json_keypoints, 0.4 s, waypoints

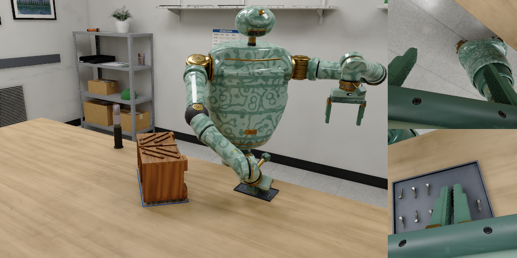R 475 -51 19, -52 52 -68, 70 71 1, 6. L 454 249 273, -1 0 -100, -34 -94 0, 100. Base. Camera 1535 -492 626, -94 15 -32, 16 99 2
{"right": {"points": [536.8, -112.5, 100.2, 465.3, -59.9, 18.4, 483.7, -41.2, 18.6]}, "left": {"points": [455.0, 249.6, 392.6, 434.1, 193.0, 272.9, 474.3, 305.8, 272.4]}, "base": [0.0, 0.0, 0.000]}

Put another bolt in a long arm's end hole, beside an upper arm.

{"right": {"points": [536.3, -113.3, 105.9, 467.1, -58.6, 23.9, 481.4, -44.1, 24.1]}, "left": {"points": [455.1, 249.7, 392.5, 434.3, 193.1, 272.8, 474.6, 305.8, 272.3]}, "base": [-0.1, -0.1, 0.000]}
